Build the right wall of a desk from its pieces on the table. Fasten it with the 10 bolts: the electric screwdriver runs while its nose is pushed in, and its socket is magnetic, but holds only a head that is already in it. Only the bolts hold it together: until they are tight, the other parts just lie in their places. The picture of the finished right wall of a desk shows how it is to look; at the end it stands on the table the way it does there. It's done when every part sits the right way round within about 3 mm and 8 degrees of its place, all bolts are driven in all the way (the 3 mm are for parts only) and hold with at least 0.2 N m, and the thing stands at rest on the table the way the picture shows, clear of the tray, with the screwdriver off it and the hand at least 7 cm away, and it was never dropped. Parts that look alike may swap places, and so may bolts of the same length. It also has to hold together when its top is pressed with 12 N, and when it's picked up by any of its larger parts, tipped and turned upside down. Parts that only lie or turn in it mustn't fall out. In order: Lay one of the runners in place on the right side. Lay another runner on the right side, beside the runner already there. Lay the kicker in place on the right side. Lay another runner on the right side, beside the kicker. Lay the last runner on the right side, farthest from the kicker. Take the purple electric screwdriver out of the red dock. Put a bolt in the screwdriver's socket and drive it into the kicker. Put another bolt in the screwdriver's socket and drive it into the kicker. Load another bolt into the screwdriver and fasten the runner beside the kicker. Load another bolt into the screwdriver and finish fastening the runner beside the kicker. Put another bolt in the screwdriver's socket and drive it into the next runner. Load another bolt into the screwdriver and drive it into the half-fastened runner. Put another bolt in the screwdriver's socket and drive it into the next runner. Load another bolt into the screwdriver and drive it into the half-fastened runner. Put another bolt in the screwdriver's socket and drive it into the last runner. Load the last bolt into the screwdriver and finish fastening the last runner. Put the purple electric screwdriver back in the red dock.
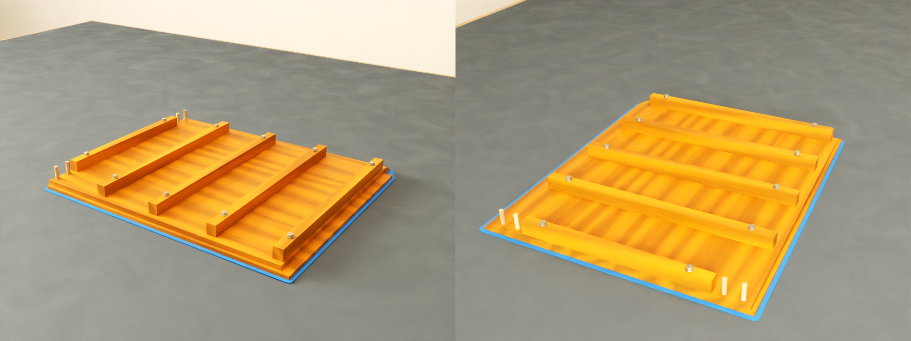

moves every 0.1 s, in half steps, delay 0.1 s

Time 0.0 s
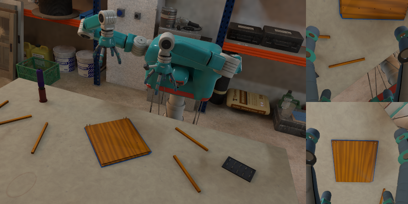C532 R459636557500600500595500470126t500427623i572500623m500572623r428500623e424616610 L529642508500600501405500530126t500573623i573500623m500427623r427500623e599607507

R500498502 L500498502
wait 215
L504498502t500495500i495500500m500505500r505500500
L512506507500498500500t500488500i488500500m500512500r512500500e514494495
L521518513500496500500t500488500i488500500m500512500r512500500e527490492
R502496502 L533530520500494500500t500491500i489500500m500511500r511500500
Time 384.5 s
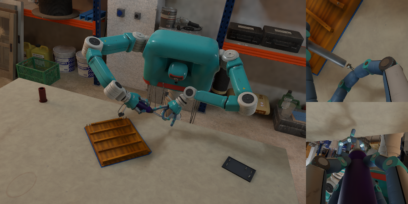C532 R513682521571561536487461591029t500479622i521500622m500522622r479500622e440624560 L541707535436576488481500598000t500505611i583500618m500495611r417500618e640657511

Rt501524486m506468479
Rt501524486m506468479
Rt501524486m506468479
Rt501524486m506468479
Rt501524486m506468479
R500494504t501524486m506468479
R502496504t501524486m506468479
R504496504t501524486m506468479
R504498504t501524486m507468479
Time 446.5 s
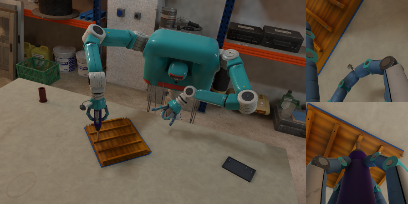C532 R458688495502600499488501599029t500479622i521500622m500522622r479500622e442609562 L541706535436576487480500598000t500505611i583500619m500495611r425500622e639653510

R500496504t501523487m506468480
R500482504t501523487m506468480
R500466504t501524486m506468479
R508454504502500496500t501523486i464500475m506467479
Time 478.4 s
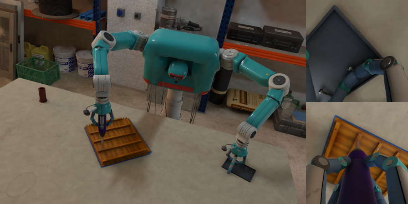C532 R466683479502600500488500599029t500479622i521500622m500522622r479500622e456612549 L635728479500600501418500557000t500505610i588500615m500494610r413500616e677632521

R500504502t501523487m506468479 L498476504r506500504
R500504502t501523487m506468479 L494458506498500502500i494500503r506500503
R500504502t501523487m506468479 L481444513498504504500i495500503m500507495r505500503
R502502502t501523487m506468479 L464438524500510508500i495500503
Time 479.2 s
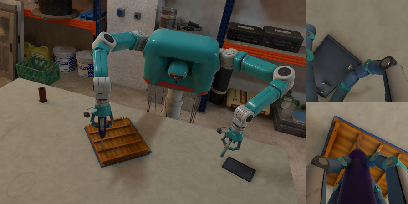C532 R466686479502600499488501599029t500479622i521500622m500522622r479500622e456614549 L621708488490600498425494566000t500505610i577500621m500494611r422500621e680621524

Rt501523487i466500476m506468479 L435458542495516514500
R502502502t501523487i466500477m506468479 L425456543493518516500r501500500
R500508502t501523487m506468480 L417464549493518518500r501500500
Rt501523487m506468479 L413470551493520518500
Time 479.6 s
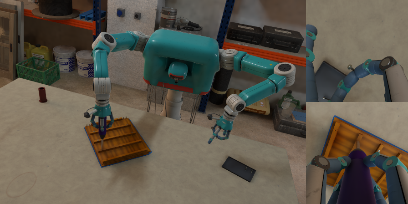C532 R466686479502600499488501599029t500479622i521500622m500522622r479500622e457614549 L605700497479598495435490575000t500505610i575500622m500494611r424500622e679618523

Rt501523487m506468479 L411476553493522520500
Rt501523487m506468479 L410480555491522519500
R502506504500500502500t501523487m506468480 L410482555489520519500
Rt501523487m506468480 L408484556487520519500
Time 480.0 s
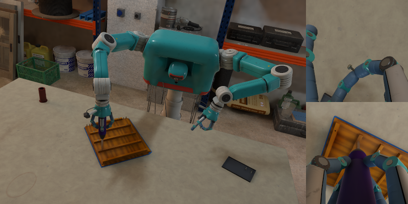C532 R466687479501600499488501599029t500479622i521500622m500522622r479500622e457614549 L585696509464593493449487585000t500505610i575500622m500494611r425500622e672621518

Rt501523487m506468480 L408490556487520519500
Rt501523487m506468480 L410496559487520517500e440532468
R498506502t501523487m506468480 L414502555487520517500
Rt501523487m506468480 L423508549487518517500
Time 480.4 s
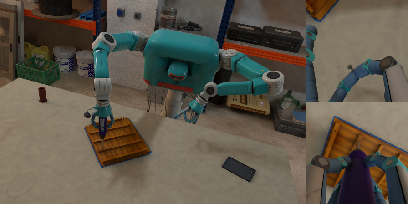C532 R466687479501600499488501599029t500479622i521500622m500522622r479500622e457614549 L565695520451587490464491593000t500505610i575500622m500494610r425500622e659628511

Rt501523487m506468480 L431514544489514515500
R500504502t501523487m506468480 L438520538489512513500
Rt501523487m506468480 L438530538489512511500e442558492
Rt501523487m506468480 L437538540489512511500
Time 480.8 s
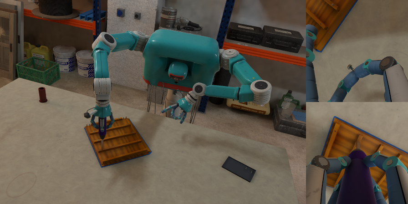C532 R466687479501600499488501599029t500479622i521500622m500522622r479500622e457614549 L550700529441580489475495597000t500505610i575500622m500494610r425500622e647641508

R500506502t501523487m506468480 L446536535489510511500
Rt501523487m506468480 L462526524492508507500
R500506504t501523487m506468480 L479514515496504504500
Rt501523487m506468480 L492504507498502502500
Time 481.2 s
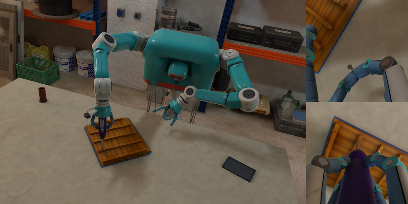C532 R466687479501600499488501599029t500479622i521500622m500522622r479500622e457614549 L541707535436576488481500598000t500505610i575500622m500494610r425500622e638651509

Rt501523487m506468480 L500498502
Rt501523487m506468480
R498506502t501523487m506468480
Rt501523487m506468480
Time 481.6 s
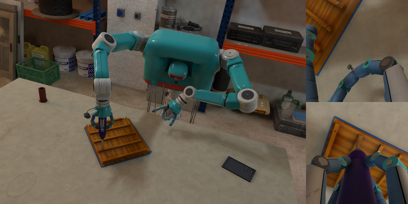C532 R466687479501600499488501599029t500479622i521500622m500522622r479500622e457614549 L541707535436576488481500598000t500505610i575500622m500494610r425500622e639651510

Rt501523487m506468480
Rt501523487m506468480
Rt501523487m506468480
Rt501523487m506468480
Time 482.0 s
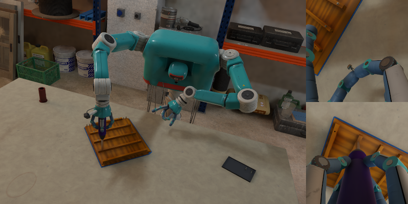C532 R466687479501600499488501599029t500479622i521500622m500522622r479500622e457614549 L541707535436576488481500598000t500505610i575500622m500494610r425500622e639651510

Rt501523487m506468480
Rt501523487m506468480
Rt501523487m506468480
Rt501523487m506468480
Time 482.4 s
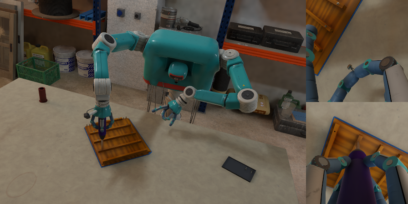C532 R466687479501600499488501599029t500479622i521500622m500522622r479500622e457614549 L541707535436576488481500598000t500505610i575500622m500494610r425500622e639651510

Rt501523487m506468480
Rt501523487m506468480
Rt501523487m506468480
Rt501523487m506468480
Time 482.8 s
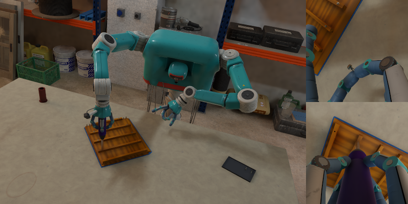C532 R466687479501600499488501599029t500479622i521500622m500522622r479500622e457614549 L541707535436576488481500598000t500505610i575500622m500494610r425500622e639651510

Rt501523487m506468480
Rt501523487m506468480
Rt501523487m506468480
Rt501523487m506468480
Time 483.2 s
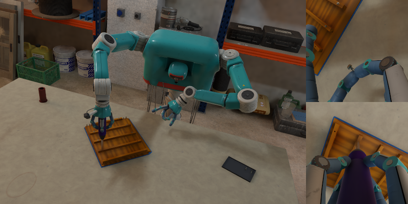C532 R466687479501600499488501599029t500479622i521500622m500522622r479500622e457614549 L541707535436576488481500598000t500505610i575500622m500494610r425500622e639651510

Rt501523487m506468480
Rt501523487m506468480
Rt501523487m506468480
Rt501523487m506468480
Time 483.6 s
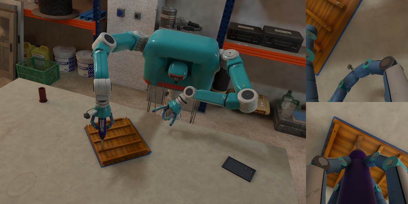C532 R466687479501600499488501599029t500479622i521500622m500522622r479500622e457614549 L541707535436576488481500598000t500505610i575500622m500494610r425500622e639651510

R500504504t501523487m506468480
Rt501523487m506468480
Rt501523487m506468480
Rt501523487m506468480
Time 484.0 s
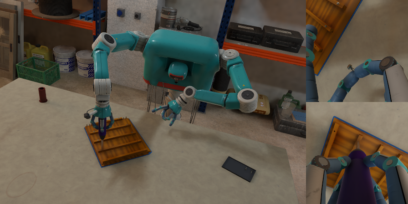C532 R466688479501600499488501599029t500479622i521500622m500522622r479500622e457614549 L541707535436576488481500598000t500505610i575500622m500494610r425500622e639651510

R500504502t501523487m506468480r531500481
Rt501523487m506468480
Rt501523487m506468480
Rt501523487m506468480
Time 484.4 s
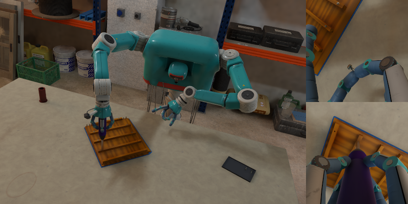C532 R466688479501600499488501599029t500479622i521500622m500522622r479500622e457614549 L541707535436576488481500598000t500505610i575500622m500494610r425500622e639651510

Rt501523487m506468480
R500504504t501524487m506468480
Rt501524487m506468480
R498504502t501524487m506468480
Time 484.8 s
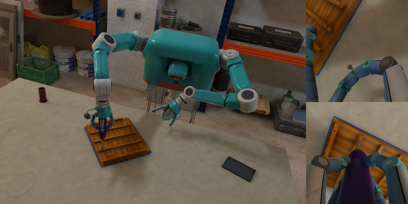C532 R466688479501600499488501599029t500479623i521500622m500522622r479500622e457614549 L541707535436576488481500598000t500505610i575500622m500494610r425500622e639651510

Rt501524486m506468480
Rt501524486m506468480
Rt501524486m506468480
R500504502t501524486m506468480
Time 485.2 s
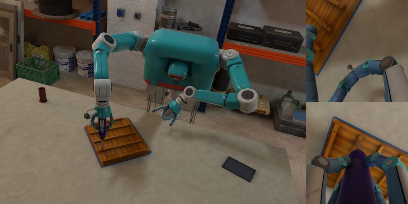C532 R466688479501600499488501599029t500479623i521500622m500522622r479500622e457614549 L541707535436576488481500598000t500505610i575500622m500494610r425500622e639651510

Rt501524486m506468480
R500504504t501524486m506468480
Rt501524486m506468480
Rt501524486m506468480
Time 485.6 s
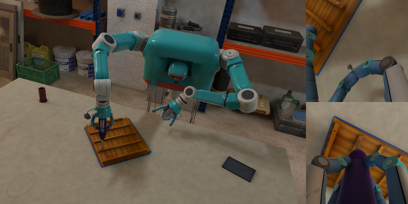C532 R466688479501600499487501599029t500479623i521500622m500522622r479500622e457614549 L541707535436576488481500598000t500505610i575500622m500494610r425500622e639651510

Rt501524486m506468480
Rt501524486m506468480
Rt501524486m506468480
Rt501524486m506468480
Rt501524486m506468480
Rt501524486m506468480
Rt501524486m506468480
R500506504t501524486m506468480
Rt501524486m506468480
Rt501524486m506468480
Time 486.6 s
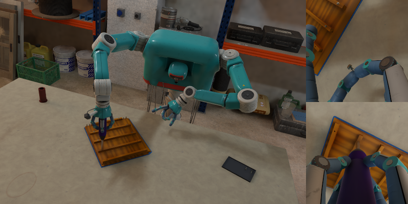C532 R466688479501600499488501599029t500479623i521500622m500522622r479500622e457614549 L541707535436576488481500598000t500505610i575500622m500494610r425500622e639651510

R498504502t501524486m506468480
Rt501524486m506468480
R498498502t501524486m506468480
R500490504t501524486m506468480
R500476504t501524486m506468480
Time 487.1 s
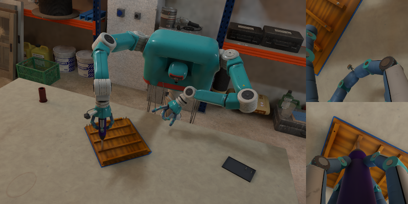C532 R466687479501600499488501599029t500479623i521500622m500522622r479500622e457614549 L541707535436576488481500598000t500505610i575500622m500494610r425500622e639651510

R500458502t501524486m506468480
R510448507502500494500t501524486i465500476m506468480
R521460517509500485500t501524486m506468480
R532478526516500475500t501524486m506468480r531500480
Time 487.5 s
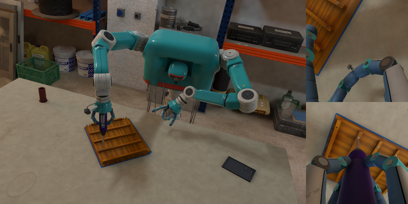C532 R468680481506600503488498599029t500479623i521500622m500522622r479500622e456611550 L541707535436576488481500598000t500505610i575500622m500494610r425500622e639651510

R542492533520500467500t501524486m506468480
R552496539524500461500t501524486m506468479
R554496539524500461500t501524486m506468479
R554498539525500459500t501524486i466500477m506468480
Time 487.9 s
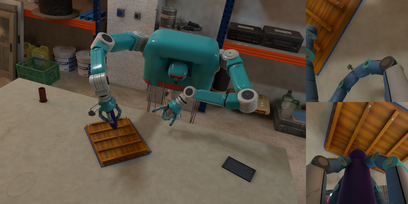C532 R479680489532593519485485598029t500479623i521500622m500522622r479500622e455616550 L541707535436576488481500598000t500505610i575500622m500494610r425500622e639651510

R552500537525500459500t501524486m506468480
R552500539526500462500t501524486m506468479
R554500541526500462500t501524486m506468479
R554500541524500461500t501524486m506468480
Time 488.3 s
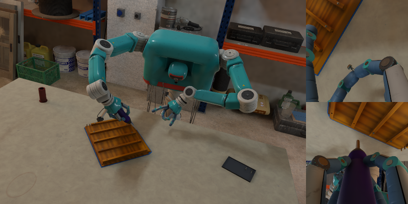C532 R491680497557574536479471593029t500479623i521500622m500522622r479500622e454624549 L541707535436576488481500598000t500505610i575500622m500494610r425500622e639651510

R552502541524500461500t501524486m506468480
R549504543520500465500t501524486m506468480
R543506545516500473500t501524486m506468480
R533506544511500485500t501524486m506468480
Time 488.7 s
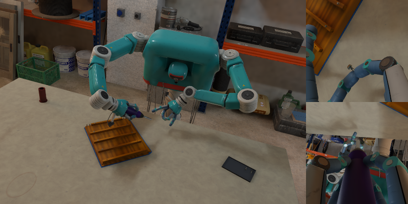C532 R502681507573551545471463588029t500479623i521500622m500522622r479500622e451633551 L541707535436576488481500598000t500505610i575500622m500494610r425500622e639651510

R525508542t501524486m506468480
R518506531502500498500t501524486m506468480e481494513
R511504521t501524486m506468480
R505498510t501524486m506468480
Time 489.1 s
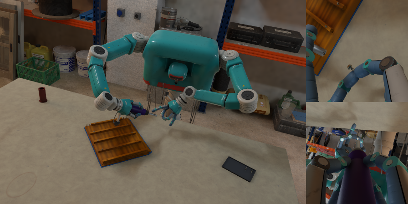C532 R506684513574548547470462587029t500479623i521500622m500522622r479500622e447633554 L541707535436576488481500598000t500505610i575500622m500494610r425500622e638652509

Rt501524486m506468480
Rt501524486m506468480
Rt501524486m506468480
Rt501524486m506468480
Rt501524486m506468480
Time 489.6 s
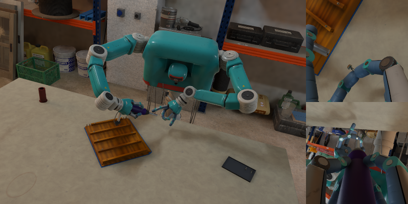C532 R506683514574548547470462587029t500479623i521500622m500522622r479500622e447632554 L541707535436576488481500598000t500505610i575500622m500494610r425500622e638652509

Rt501524486m506468480
R500496502t501524486m506468480
Rt501524486m506468480
Rt501524486m506468480
Rt501524486m506468480
Rt501524486m506468480
Rt501524486m506468480
Rt501524486m506468480
Rt501524486m506468480
Rt501524486m506468480
Rt501524486m506468480
Rt501524486m506468480
Rt501524486m506468480
Rt501524486m506468480
Rt501524486m506468480
Rt501524486m506468480
Rt501524486i466500478m506468480
Rt501524486m506468480
R504494504494498500500t501524486m506468480
R505492508486494499500t501524486i466500477m506468480
R511486513478490497500t501524486m506468480
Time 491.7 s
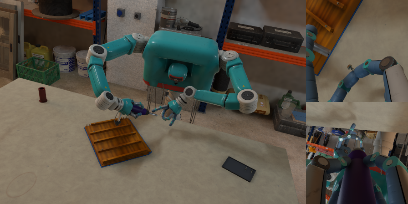C532 R507683514573550546468466588029t500479623i521500622m500522622r479500622e446631555 L541707535436576488481500598000t500505610i575500622m500494610r425500622e638652509

R515484517470486496500t501524486m506468480
R517482519466484496500t501524486m506468480
R517482521464484496500t501524486m506468480
R519482521464484496500t501524486m506468480
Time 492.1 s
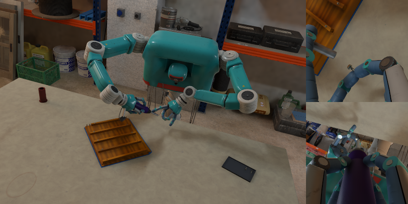C532 R510681518570558541457489590029t500479623i521500622m500522622r479500622e442628558 L541707535436576488481500598000t500505610i575500622m500494610r425500622e638652509

R519482519466484496500t501524486m506468480
R515486515474488496500t501524486m506468480
R511494513484494497500t501524486m506468480
R507498508492498500500t501524486m506468480
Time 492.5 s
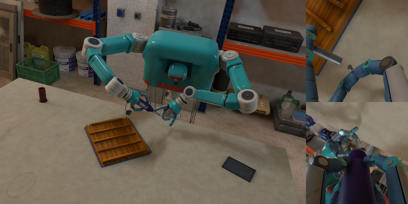C532 R514679521568564535449507586029t500479623i521500622m500522622r479500622e439625561 L541707535436576488481500598000t500505610i575500622m500494610r425500622e639652509

R506498504t501524486m506468480 L500494502
Rt501524486m506468480
Rt501524486m506468480
Rt501524486m506468480
Rt501524486m506468480
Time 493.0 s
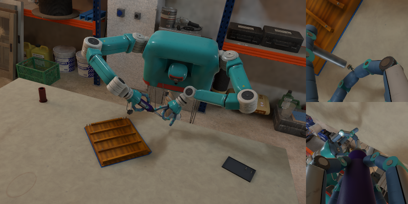C532 R514680521568565534449508586029t500479623i521500622m500522622r479500622e439625561 L541707535436576488481500598000t500505610i575500622m500494610r425500622e638652509

Rt501524486m506468480
Rt501524486m506468480
Rt501524486m506468480
Rt501524486m506468480
Rt501524486m506468480
Rt501524486m506468480
Rt501524486m506468480
Rt501524486m506468480
Rt501524486m506468480
Rt501524486m506468480
Rt501524486m506468480
Rt501524486m506468480
R502496504t501524486m506468480
R504498504t501524486m506468480
R504498504t501524486m506468480
R504498504t501524486m506468480
R504498502t501524486m506468480
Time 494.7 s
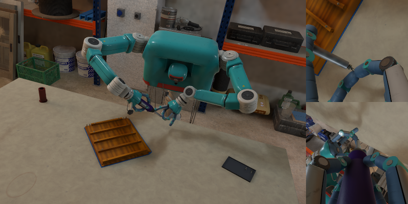C532 R515680522568565534449508586029t500479623i521500622m500522622r479500622e439626561 L541707535436576488481500598000t500505610i575500622m500494610r425500622e638652509

R504496502498496498500t501524486m506468480
R502496502488488493500t501524486m506468480
R502496502486488493500t501524486m506468480
R502494502504504502500t501524486m506468480
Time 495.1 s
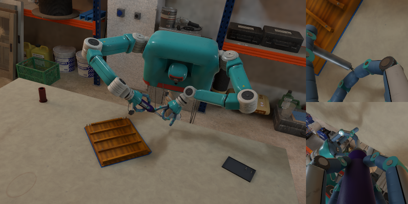C532 R516681522568565535445514582029t500479623i521500622m500522622r479500622e439627561 L541707535436576488481500598000t500505610i575500622m500494610r425500622e638652509

R502494502519518509500t501524486m506468480
R500496502521520509500t501524486m506468480
R500496502512514507500t501524486m506468480
R500496504496498500500t501524486m506468480
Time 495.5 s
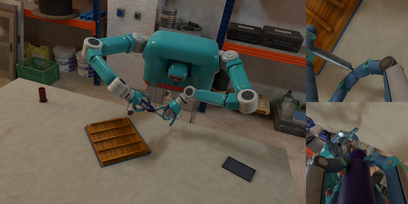C532 R516681522568564534454502589029t500479623i521500622m500522622r479500622e439625561 L541707535436576488481500598000t500505610i575500622m500494611r425500622e638652509

R502494504486486493500t501524486m506468480
Rt501524486m506468480
Rt501524486m506468480
Rt501524486m506468480
